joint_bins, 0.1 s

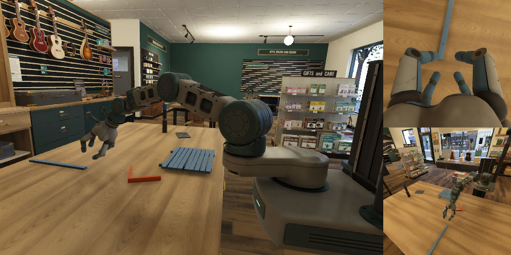R joints -14 42 65 49 -17 29 111, 851 -203 90, 61 -4 -79, -48 -81 -33, 56, tips 0 -38 158, 37 0 158, 0 37 158, -38 0 158. Torso joints 557. Base. Camera 277 583 398, 16 -96 -21, -99 -17 4

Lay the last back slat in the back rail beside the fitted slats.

131 121 134 122 130 122 142 90 128 128 128 128 128 128 128 128 128 128 128 128 128 128 128 128
